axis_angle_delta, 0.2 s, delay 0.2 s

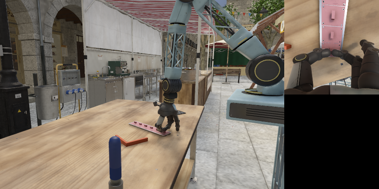R 525 32 786, 18 -7 -98, -24 -97 3, 2, tips 0 -15 159, 30 95 176, 0 10 160, -30 95 176. Base. Camera 82 1012 1177, 51 -84 -16, -86 -52 0

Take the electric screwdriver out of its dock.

gripper: 1.8; thumb: 0.0 -0.8 0.0; index: 0.0 2.4 -1.4; middle: 0.0 0.9 0.0; ring: 0.0 2.4 -1.4
base: 0.0 0.0 0.0
